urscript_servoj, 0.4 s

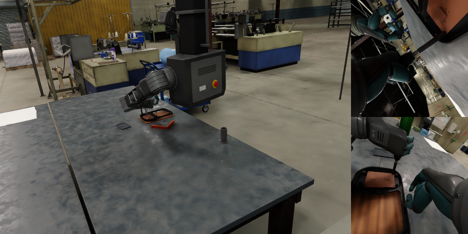R joints 55 23 -47 49 79 -63 -39, 682 -175 75, -13 11 -98, 66 76 0, 2, tips 17 35 107, 18 60 108, 6 43 74, -10 40 66. L joints 60 9 -92 66 -33 -54 20, 724 -9 149, 87 48 -7, -48 87 2, 0, tips 35 -64 103, 20 -38 67, 5 -37 67, -9 -34 61. Torso joints 343. Base. Camera -1027 1067 772, 71 -61 -36, -67 -73 -8
servoj([0.9644, 0.4018, -0.8222, 0.8635, 1.3850, -1.0993, -0.6750]) # right
rq_move(250) # right
set_thumb([0.017, 0.035, 0.107]) # right
set_index([0.018, 0.060, 0.108]) # right
set_middle([0.006, 0.043, 0.074]) # right
set_ring([-0.010, 0.040, 0.066]) # right
servoj([1.0516, 0.1551, -1.6032, 1.1589, -0.5752, -0.9473, 0.3408]) # left
rq_move(255) # left
set_thumb([0.035, -0.064, 0.103]) # left
set_index([0.020, -0.038, 0.067]) # left
set_middle([0.005, -0.037, 0.067]) # left
set_ring([-0.009, -0.034, 0.061]) # left
set_torso([0.343])
set_base([0.000, 0.000, 0.0000])

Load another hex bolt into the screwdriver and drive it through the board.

servoj([0.9637, 0.4019, -0.8226, 0.8652, 1.3844, -1.0989, -0.6732]) # right
set_index([0.018, 0.059, 0.108]) # right
set_middle([0.006, 0.044, 0.074]) # right
servoj([1.0651, 0.1719, -1.5575, 1.1412, -0.4312, -0.8603, 0.2948]) # left
set_thumb([0.034, -0.065, 0.103]) # left
set_index([0.021, -0.047, 0.057]) # left
set_middle([0.005, -0.046, 0.059]) # left
set_ring([-0.010, -0.042, 0.055]) # left
set_base([0.000, 0.000, -0.0003])
